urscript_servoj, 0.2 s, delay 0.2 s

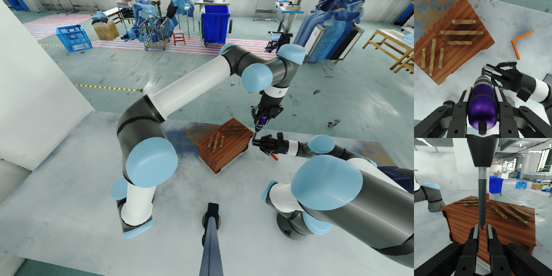R joints -30 -16 139 57 22 23, 389 -198 232, 17 97 -15, 98 -18 0, 12. L joints 49 26 50 76 90 61, 393 -173 398, -1 0 -100, 20 -98 0, 35. Camera -87 11 856, 60 9 -80, 15 -99 0
servoj([-0.5291, -0.2835, 2.4259, 1.0006, 0.3870, 0.4015]) # right
rq_move(219) # right
servoj([0.8595, 0.4537, 0.8747, 1.3248, 1.5672, 1.0583]) # left
rq_move(149) # left

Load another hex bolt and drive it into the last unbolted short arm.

servoj([-0.5413, -0.2863, 2.4226, 0.9882, 0.3996, 0.3936]) # right
servoj([0.8567, 0.4500, 0.8720, 1.3209, 1.5670, 1.0553]) # left
rq_move(178) # left
